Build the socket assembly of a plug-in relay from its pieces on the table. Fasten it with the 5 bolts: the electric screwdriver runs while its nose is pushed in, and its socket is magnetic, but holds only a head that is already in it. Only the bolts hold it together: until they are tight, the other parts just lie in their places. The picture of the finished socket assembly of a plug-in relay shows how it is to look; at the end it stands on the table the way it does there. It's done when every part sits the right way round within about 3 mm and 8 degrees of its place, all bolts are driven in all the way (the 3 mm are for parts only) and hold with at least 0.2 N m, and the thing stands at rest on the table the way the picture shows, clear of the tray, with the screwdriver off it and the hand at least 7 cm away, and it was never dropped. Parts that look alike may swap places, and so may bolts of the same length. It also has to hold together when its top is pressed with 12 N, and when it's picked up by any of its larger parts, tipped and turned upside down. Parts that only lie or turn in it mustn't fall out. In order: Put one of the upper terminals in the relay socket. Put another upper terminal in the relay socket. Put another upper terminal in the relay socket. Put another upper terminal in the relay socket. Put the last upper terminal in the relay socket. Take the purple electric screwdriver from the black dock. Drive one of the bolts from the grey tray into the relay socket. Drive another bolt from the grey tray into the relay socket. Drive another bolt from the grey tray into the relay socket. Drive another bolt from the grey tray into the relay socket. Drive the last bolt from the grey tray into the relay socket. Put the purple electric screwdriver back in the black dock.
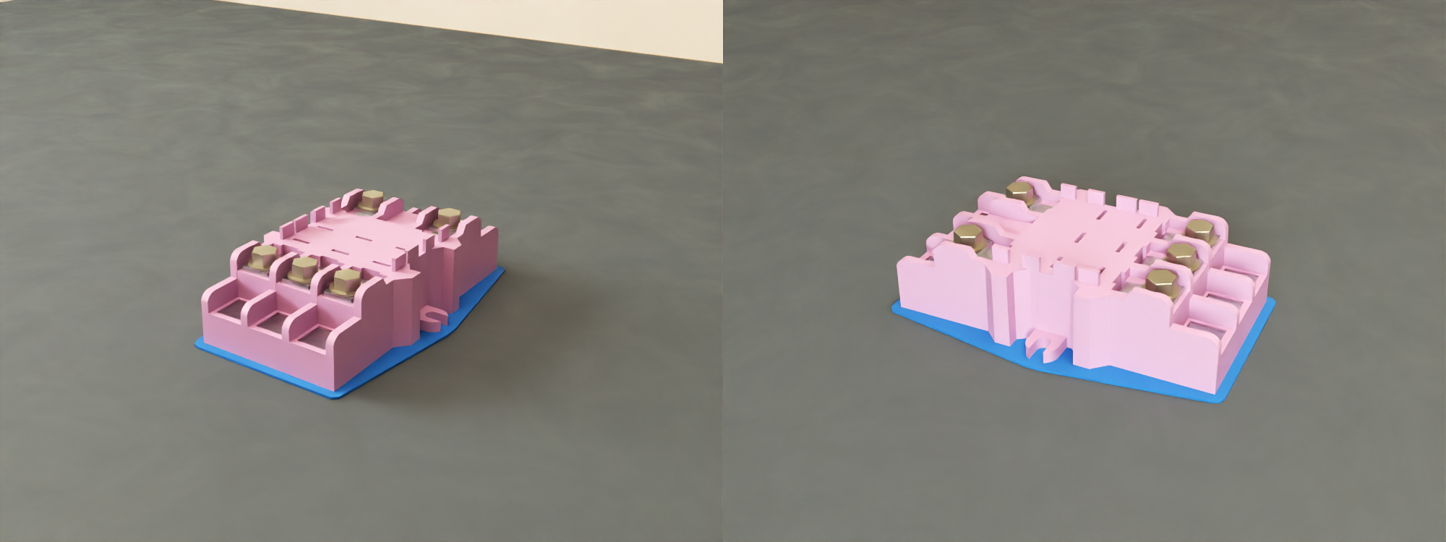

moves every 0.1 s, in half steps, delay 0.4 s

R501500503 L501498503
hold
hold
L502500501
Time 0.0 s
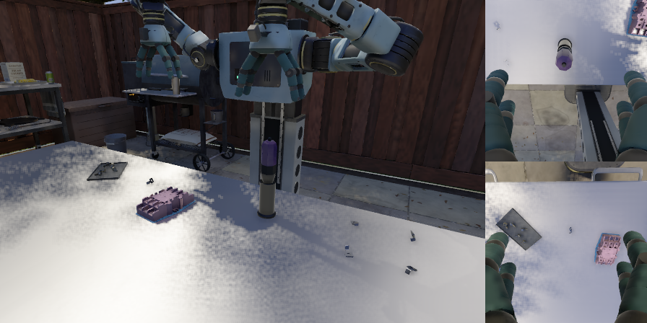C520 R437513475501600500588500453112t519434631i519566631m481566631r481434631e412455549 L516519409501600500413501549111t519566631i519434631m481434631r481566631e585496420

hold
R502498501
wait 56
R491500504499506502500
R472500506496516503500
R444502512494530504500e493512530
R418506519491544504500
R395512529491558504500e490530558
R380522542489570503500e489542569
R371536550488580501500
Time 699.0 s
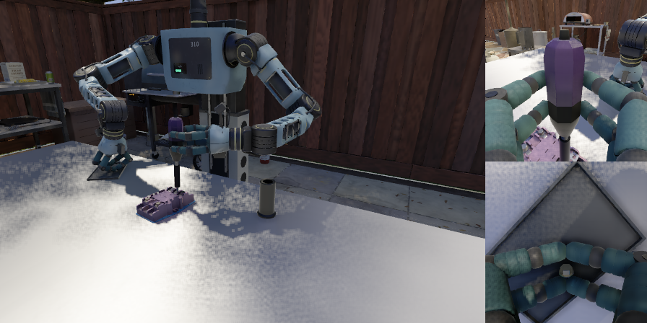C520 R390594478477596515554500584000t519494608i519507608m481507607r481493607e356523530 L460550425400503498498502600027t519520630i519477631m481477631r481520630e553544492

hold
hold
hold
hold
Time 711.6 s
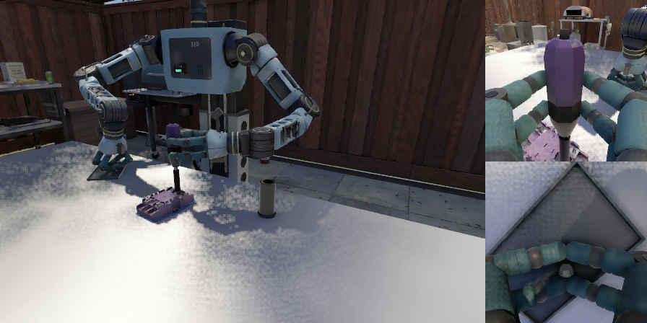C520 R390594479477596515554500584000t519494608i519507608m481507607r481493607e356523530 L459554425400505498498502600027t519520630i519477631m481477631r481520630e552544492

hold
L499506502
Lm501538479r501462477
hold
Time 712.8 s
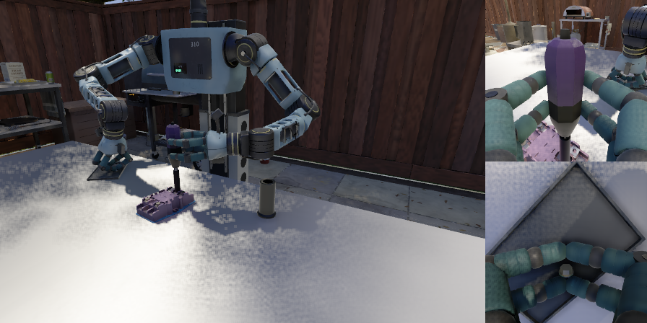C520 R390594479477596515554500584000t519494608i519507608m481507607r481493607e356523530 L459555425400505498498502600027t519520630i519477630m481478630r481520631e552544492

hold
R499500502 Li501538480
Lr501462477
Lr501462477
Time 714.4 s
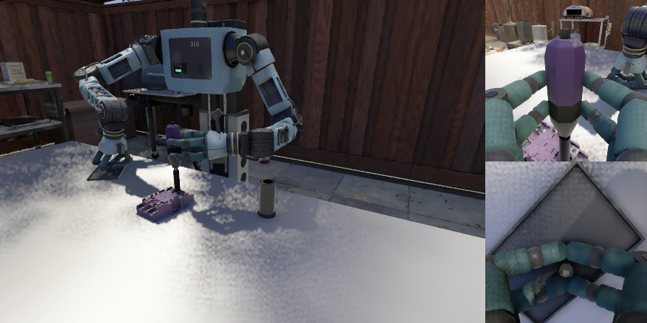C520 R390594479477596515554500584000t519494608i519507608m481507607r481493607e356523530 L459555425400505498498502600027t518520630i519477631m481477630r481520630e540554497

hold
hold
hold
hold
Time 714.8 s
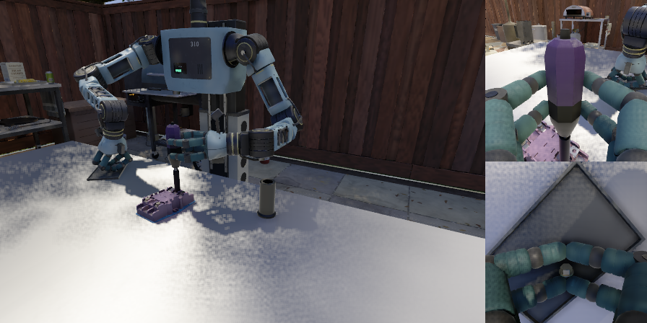C520 R390594479477596515554500584000t519494608i519507608m481507607r481493607e356523530 L459555425400505498498502600027t518520630i519477631m481477630r481520630e540554497

Lt500474488
hold
hold
hold
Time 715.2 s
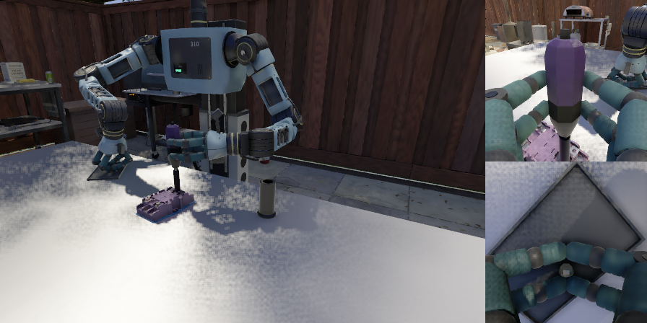C520 R390594479477596515554500584000t519494608i519507608m481507607r481493607e356523530 L459555425400505498498502600027t518520630i519477631m481477630r481520630e540554497

hold
hold
hold
hold
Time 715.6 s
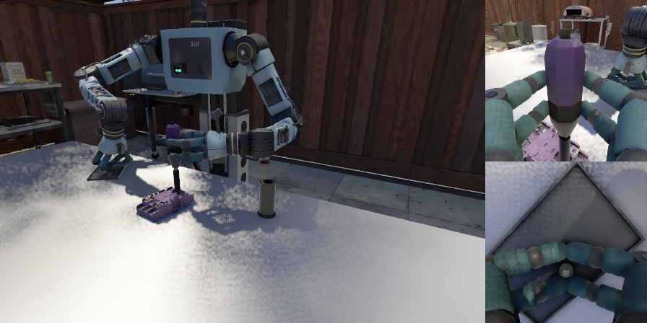C520 R390594479477596515554500584000t519494608i519507608m481507607r481493607e356523530 L459555425400505498498502600027t518520630i519477631m481477630r481520630e540554497

hold
hold
hold
hold
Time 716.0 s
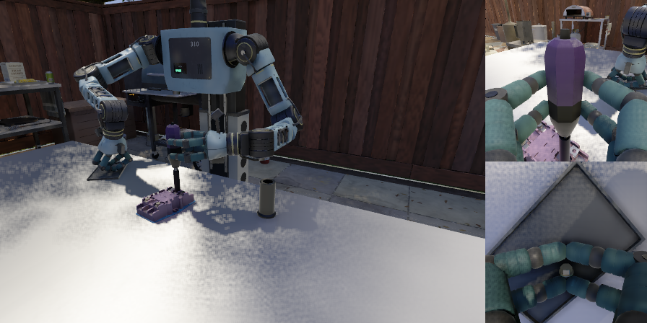C520 R390594479477596515554500584000t519494608i519507608m481507607r481493607e356523530 L459555425400505498498502600027t518520630i519477631m481477630r481520630e540554497

hold
hold
hold
hold
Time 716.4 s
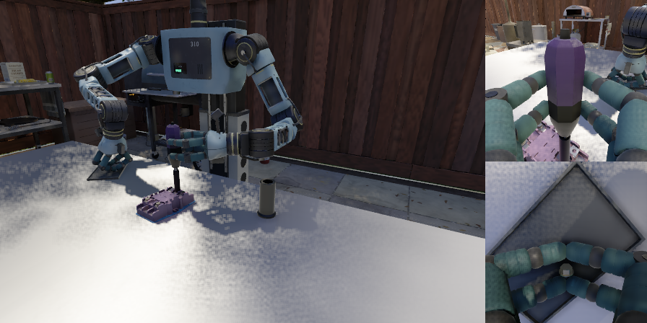C520 R390594479477596515554500584000t519494608i519507608m481507607r481493607e356523530 L459555425400505498498502600027t518520630i519477631m481477630r481520630e540554497

Lm500538480
hold
hold
hold
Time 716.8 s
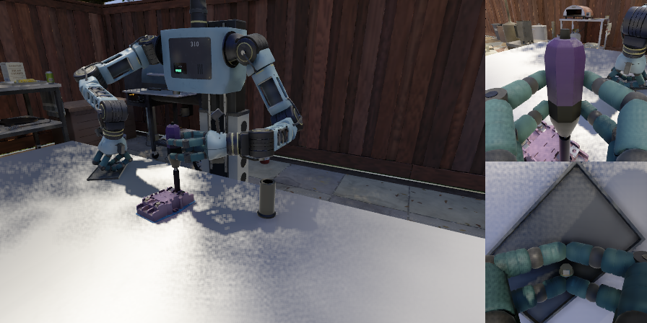C520 R390594479477596515554500584000t519494608i519507608m481507607r481493607e356523530 L459555425400505498498502600027t518520630i519477631m481477630r481520630e540554497

hold
hold
hold
hold
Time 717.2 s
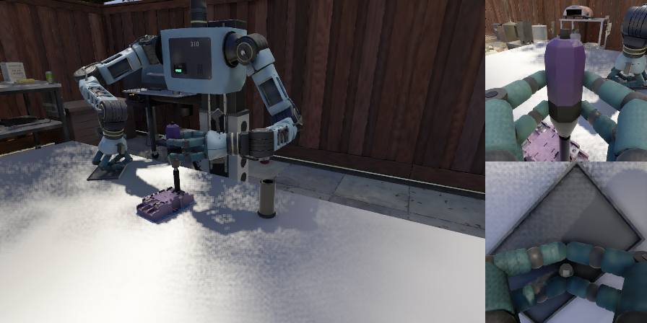C520 R390594479477596515554500584000t519494608i519507608m481507607r481493607e356523530 L459555425400505498498502600027t518520630i519477631m481477630r481520630e540554497

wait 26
R500502500500502500500
R501500503502510501500 L502496501
R500500504503524504500 L502486501
R502500505504538505500 L502476501
R504500506505548507500 L499472502
R505500507506554505500 L499462502r500462476
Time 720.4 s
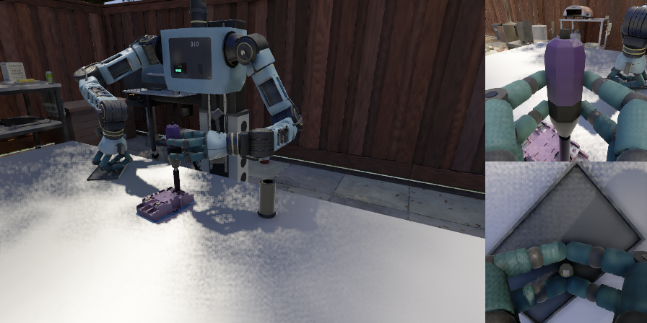C520 R390594479477596515554500584000t519494608i519507608m481507607r481493607e356523530 L459555425400505498498502600027t518520630i519477631m481477630r481520630e540554497

R504500509504558505500 L499464502
R503500508505558503500 L499462502
R503502508504558502500 L496462503500502500500
R504502506504558502500 L478468516500514491500
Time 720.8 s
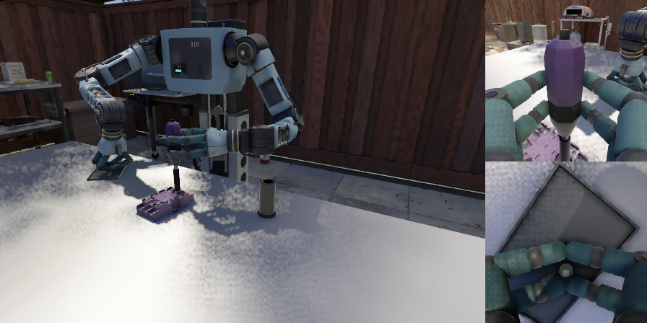C520 R390594479479595521569499573000t519494608i519507608m481507607r481493607e358524529 L459552425400505498498501600027t518520630i519477631m481477631r481520630e541554497

R505502507504558502500 L457476532497530480500
R504500505504558502500 L429490556494548468500
R504500505502558501500 L411500571491560461500
R503500504500558500500 L408510587488566458500
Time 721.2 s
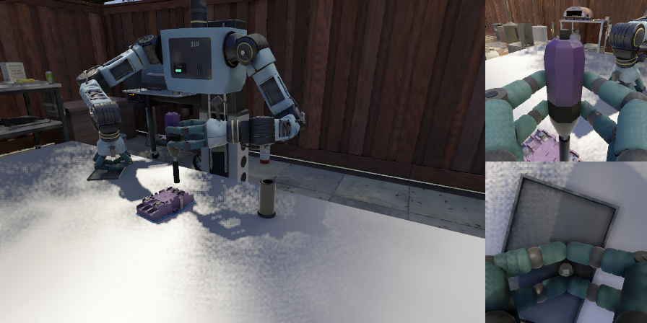C520 R391594480486594530589499545000t519494608i519507608m481507607r481493607e360526529 L459546425400505498498501600027t518520630i519477631m481477631r481520630e542553496

R503500504500560500500 L409516597482568457500
R505502503501560498500 L418522606476570459500
R504502502501558498500 L422526613473570461500r499463477
R504502500501558498500 L433526616471572465500m499539479
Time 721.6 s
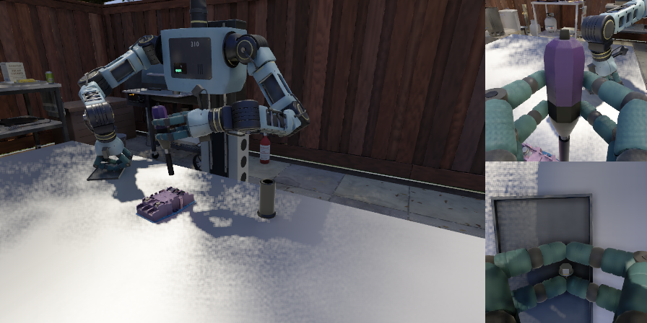C520 R392593480496594535599500512000t519494608i519507608m481507607r481493607e360528530 L449544433404521521522502598027t518520630i519477631m481477631r481520630e542548484

R504500500500558500500e493504514 L445524620469574468500m499539479
R505500498500558500500 L460524621466578474500m499539479
R505500498500558500500 L472528620464580479500m499539479
R504500497501558498500 L483530617463580485500m499539479e411476472
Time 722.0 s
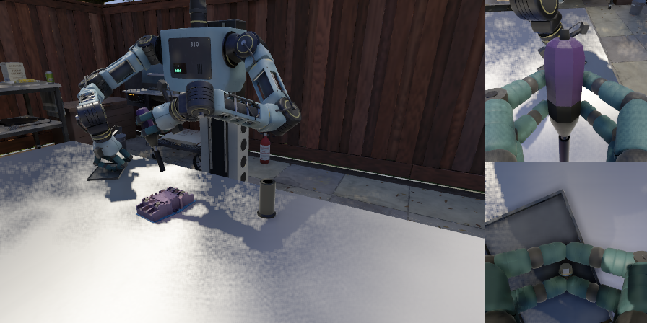C520 R393594480509594534597499477000t519494608i519507608m481507607r481493607e359531533 L434549451428546552560503580027t518520630i519477631m481477631r481520630e530544469

R504500497501558498500 L492530611463580490500i499538480m499539479e421462466
R504500497501558498500 L504532597464582495500i499538480m499539479r499463477e432452465
R503500495500556500500 L515534584465584498500i499539480m499539479r499463477e437444465
R502500496500548500500 L522536570467584503500i499539480m499539479r499463477e445446472
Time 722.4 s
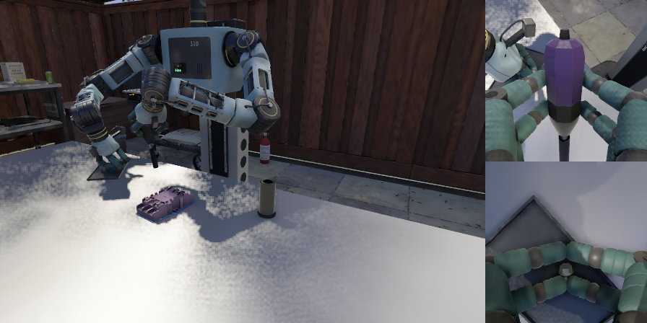C520 R393593479519594530586499449000t519494608i519507608m481507607r481493607e358531536 L427554469461565565586502550027t518520630i519477631m481477631r481520630e513541461

R502500496500538500500 L528536559470584507500i499539480m499539479r499463477e449452481
R501500498500524500500m500499500r500501500 L532534548472584510500i499539480m499539479r499463477e455458486
R500500500501512498500t500498500i500501500m500501501r500499501 L532534539473584513500i499539480m499539479r499463477e460456486
R499500502506504488500t500497501i500503501m500503502r500497502 L528534528476584517500i499539480m499539479r499463477
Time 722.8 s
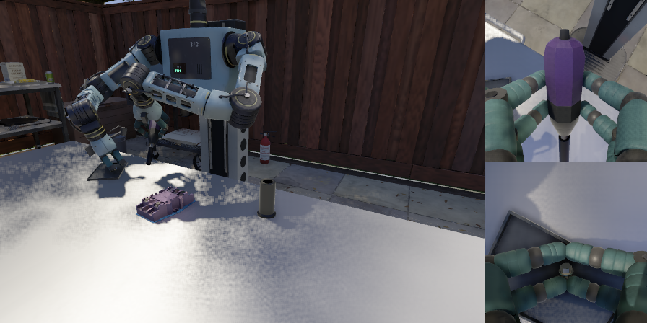C520 R394593478529593521560499420000t519494608i519507608m481507607r481493607e356533540 L427561489500582557600502497027t518520630i519477631m481477631r481520630e501534456

R499498502511502474500t500497501 L523536516479582519500t501475488i499539480m499539479r499463477
R500496500517500464500i500502501m500503502r500497502 L509538505482576518500i499539480m499539479r499463477
R500496500518500460500 L496540495486566518500i499539480m499539479r499463477
R502496501517500462500r500497502 L485530490491546513500i499539479m499539479r499463477
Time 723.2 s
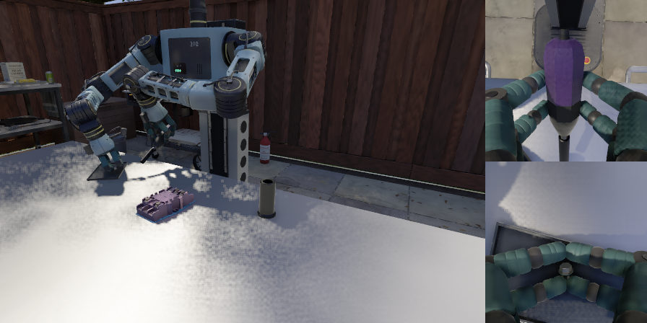C520 R394593477532593516545499411000t519493608i519507608m481507607r481493607e355534543 L433568497519591536586502448027t518520630i519477631m481477631r481520630e493526453

R502498501515500467500t500503500i500497500m500498502r500501502 L483516489495524509500i499539479m499539479r499463477
R504500502509500478500t500505500i500495500m500496501r500504501 L480508490i499539479m499539479r499463477
Rt500505500 L479506489499502502500i499539479r499463477
Rt500500499i500500499m500501500r500501500 L478506491i499539479r499463477
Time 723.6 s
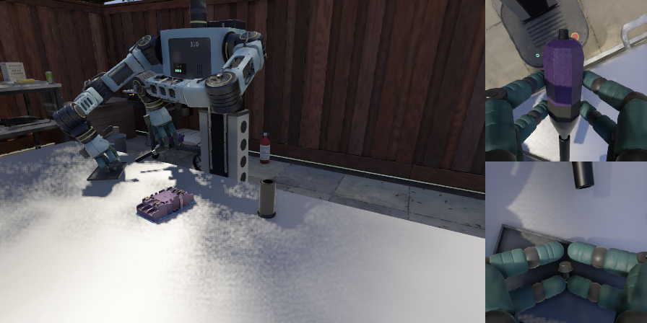C520 R394593478548584523544499410003t519490609i519509609m481509608r481492608e357535541 L435576498521597515553501415027t519519630i519476631m481477631r481520630e489524453

Rt500500498i500498497m500498498r500502498 L480506490499502502500i499539479r499463477
Rt500501498i500497497 L488504494i499539479m499539479r499463477
Li499539479m499539479r499463477
L500498500500500500500i499539479m499539479r499463477
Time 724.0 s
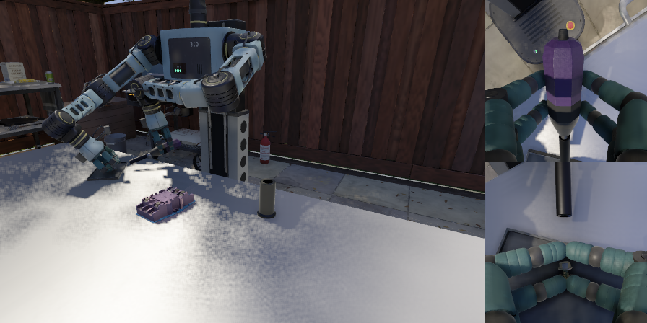C520 R394592477560575528544499410000t519494610i519507609m481507608r481493608e360536538 L431579496519598511543501410027t519519630i519476631m481477631r481520630e486524453

Rt500501499 Li499539479m499539479r499463477
Li499539479m499539479r499463477
Li499539479m499539479r499463477
Li499539479m499539479r499463477
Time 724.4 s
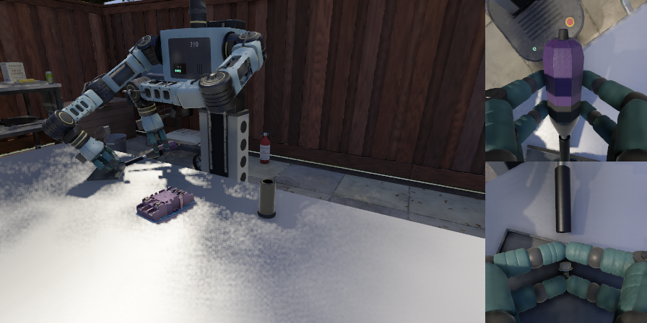C520 R394592478561574528544499410000t519493608i519506608m481507607r481493607e360536538 L428580494519598510542501409027t519519630i519476631m481477631r481520630e485524454

Li499539479m499539479r499463477
Li499539479m499539479r499463477
Li499539479m499539479r499463477
Li499539479m499539479r499463477
Li499539479m499539479r499463477
Li499539479m499539479r499463477
Li499539479m499539479r499463477
Li499539479m499539479r499463477
Li499539479
Li499539479
hold
hold
hold
hold
hold
hold
hold
hold
hold
hold
hold
hold
hold
hold
Lm500539478
hold
hold
hold
hold
hold
hold
Lt500476489
hold
hold
hold
hold
hold
hold
hold
hold
hold
hold
hold
hold
hold
hold
Lr500463478
hold
hold
hold
hold
hold
hold
hold
hold
hold
hold
Lt499476489
hold
hold
hold
hold
hold
hold
hold
hold
hold
hold
hold
hold
hold
hold
hold
hold
hold
Lt501476489
hold
hold
Li500540478
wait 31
Lt499476490
hold
hold
L496496498
L488496496502498496500
L481496493
